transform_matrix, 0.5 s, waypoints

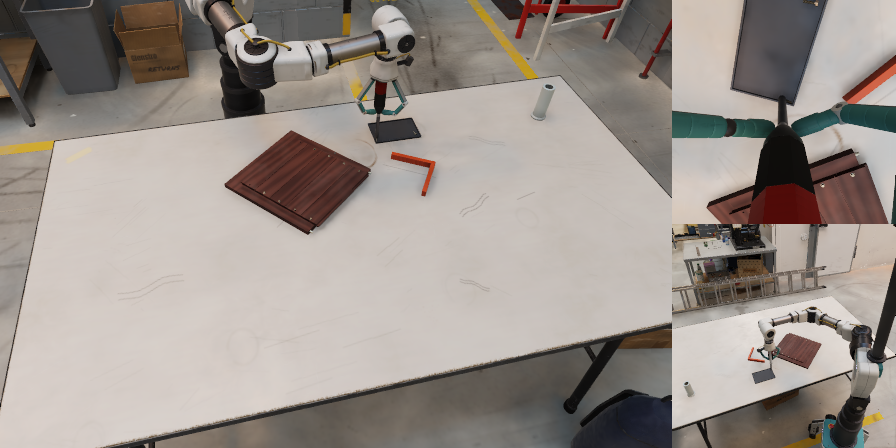R 586 -191 845, -2 -3 -100, 33 -94 2, 18, tips 0 -15 166, 13 7 166, -14 7 166. Base. Camera 903 -1390 1783, -23 61 -76, 93 36 1
matrix: 0.944 0.330 -0.023 0.586 0.329 -0.944 -0.028 -0.191 -0.031 0.019 -0.999 0.845; gripper: 0.018; thumb: 0.000 -0.015 0.166; index: 0.013 0.007 0.166; middle: -0.014 0.007 0.166
base: 0.000 0.000 0.000

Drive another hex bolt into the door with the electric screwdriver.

matrix: 0.992 0.118 0.032 0.580 0.122 -0.978 -0.169 -0.178 0.012 0.171 -0.985 0.856; gripper: 0.003; thumb: 0.000 -0.002 0.159; index: 0.000 -0.002 0.158; middle: 0.000 -0.003 0.156
base: 0.000 0.000 0.001
